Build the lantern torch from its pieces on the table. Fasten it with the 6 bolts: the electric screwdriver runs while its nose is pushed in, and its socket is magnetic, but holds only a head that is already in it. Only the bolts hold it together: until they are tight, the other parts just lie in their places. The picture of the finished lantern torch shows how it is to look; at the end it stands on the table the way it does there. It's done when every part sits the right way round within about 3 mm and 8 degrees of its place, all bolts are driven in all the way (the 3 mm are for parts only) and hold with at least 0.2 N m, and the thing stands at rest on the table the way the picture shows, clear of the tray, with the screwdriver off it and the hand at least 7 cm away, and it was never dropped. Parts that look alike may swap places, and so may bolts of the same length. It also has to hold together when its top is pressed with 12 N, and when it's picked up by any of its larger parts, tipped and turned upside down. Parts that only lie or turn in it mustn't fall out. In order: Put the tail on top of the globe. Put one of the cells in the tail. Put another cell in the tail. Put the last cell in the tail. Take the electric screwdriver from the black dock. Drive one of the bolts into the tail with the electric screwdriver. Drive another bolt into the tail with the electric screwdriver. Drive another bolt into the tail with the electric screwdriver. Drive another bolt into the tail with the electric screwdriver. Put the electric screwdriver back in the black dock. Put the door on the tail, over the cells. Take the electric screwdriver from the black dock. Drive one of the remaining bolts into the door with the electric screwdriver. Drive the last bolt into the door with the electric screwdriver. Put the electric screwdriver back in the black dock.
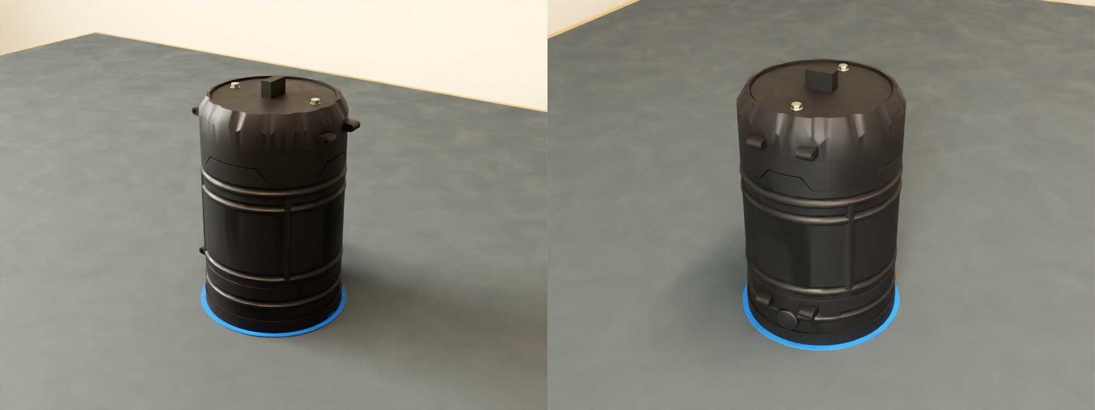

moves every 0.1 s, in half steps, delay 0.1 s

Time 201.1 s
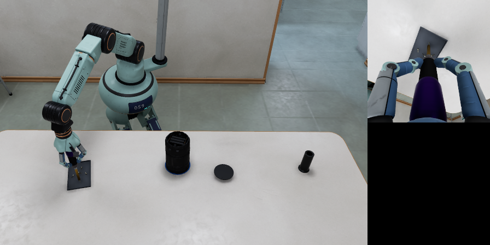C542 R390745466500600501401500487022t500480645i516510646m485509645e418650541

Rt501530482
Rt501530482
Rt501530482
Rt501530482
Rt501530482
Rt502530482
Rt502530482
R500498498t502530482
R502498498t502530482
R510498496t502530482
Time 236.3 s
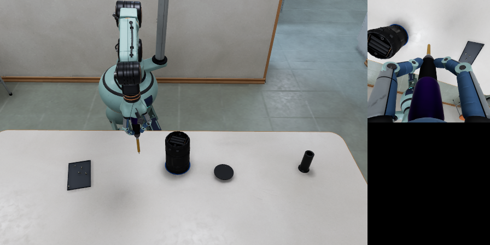C542 R456707473500600502401500513021t500480645i516510645m485510645e447632558

R583472516500486498500t502530481
R585476516500484498500t502530481
R587480516502482498500t502530481
R583486516502482500500t502530481
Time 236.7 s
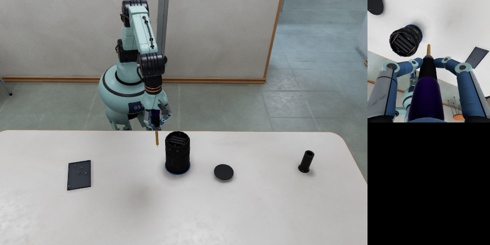C542 R476701477500600502400500501021t500480645i516510645m485510645e453632560

R575492514500480500500t502530481
R560500511500482498500t502530481
R544508510502484498500t502530481
R524510505502490498500t502530481
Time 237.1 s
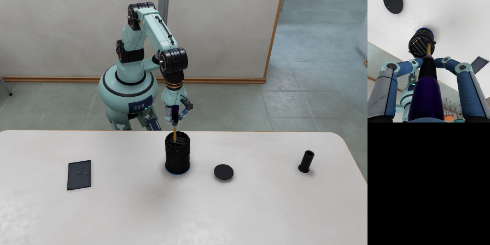C542 R493699481500600503401500487021t500480645i516510645m485510645e459635559

R512506501500494498500t502530481m532480473
Rt502530481
R500500500t502530481
Rt502530482
